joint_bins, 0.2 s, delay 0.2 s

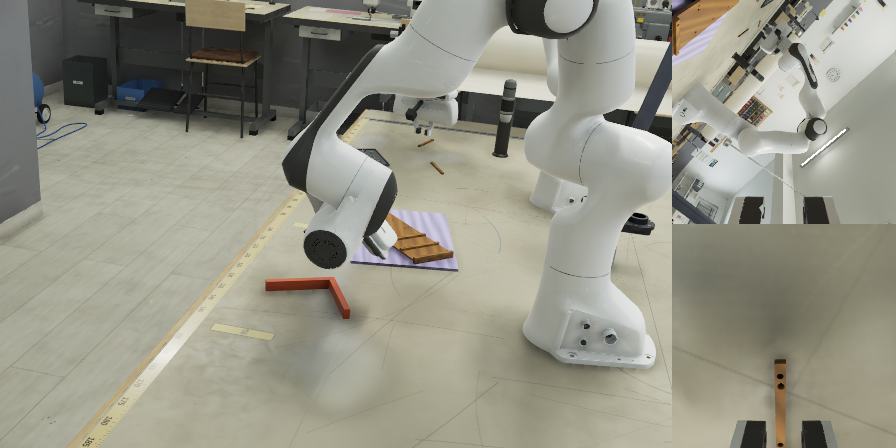R joints -21 31 -20 126 23 27 -130, 463 -730 47, 0 0 -100, 95 -32 -1, 19. L joints -58 22 34 141 62 88 -24, 450 310 195, 0 -100 0, 68 0 73, 21. Camera 202 1715 701, 19 -91 -37, -97 -23 7

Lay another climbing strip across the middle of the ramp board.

127 129 129 128 129 127 127 61 128 128 128 128 128 128 128 66
